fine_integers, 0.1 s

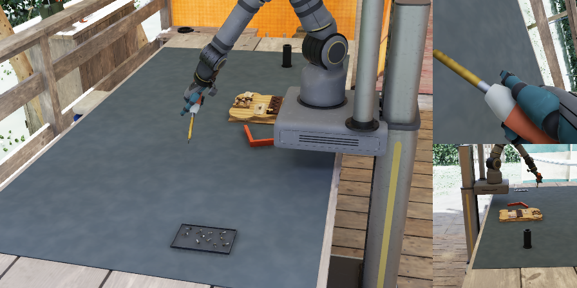R 427 47 154, -19 -39 -90, 98 -3 -20, 0, tips 56 80 66, 17 27 71, 4 21 59. Base. Camera -47 1532 831, 25 -85 -46, -97 -26 -4
42697,4730,15375,20618,20839,-6415,0,5641,7957,6574,1705,2750,7056,399,2085,5905,0,0,0

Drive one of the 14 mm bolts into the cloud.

44972,-1115,16059,18424,22156,-6318,0,5435,7977,6750,1769,2672,6206,464,2468,5071,14,-7,1
